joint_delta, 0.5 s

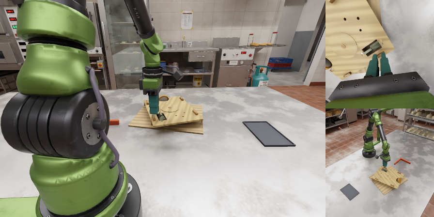R joints 10 17 -8 121 -9 49 -113, 327 -105 75, -1 0 -100, -98 19 1, 11. Camera -174 -122 314, 90 -2 -43, -3 -100 -1

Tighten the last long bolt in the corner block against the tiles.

R539495538509483492166500
